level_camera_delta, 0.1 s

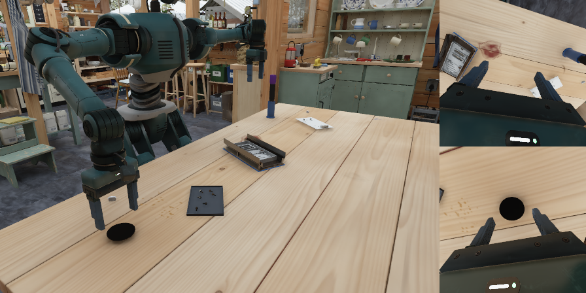R -231 379 559, 0 100 0, -56 0 -83, 80. L 160 183 1328, 0 100 0, 55 0 83, 98. Base. Camera 436, 0 36 93, 100 0 0

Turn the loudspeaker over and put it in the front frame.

R500501500500500500496 L500500500
